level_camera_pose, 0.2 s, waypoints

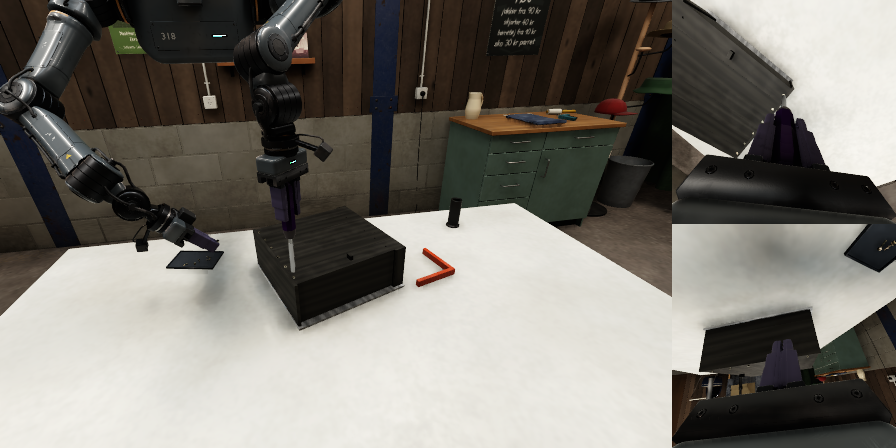R -330 433 724, 61 72 32, -46 1 89, 2. L -105 285 605, 0 100 0, -54 0 -84, 27. Base. Camera 581, -1 46 89, 100 2 0
R418608431561572532454501589002 L474571401500600500446500416027 B500500500

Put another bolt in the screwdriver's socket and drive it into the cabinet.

R418608431561572532454501589000 L474568401500600500446500416000
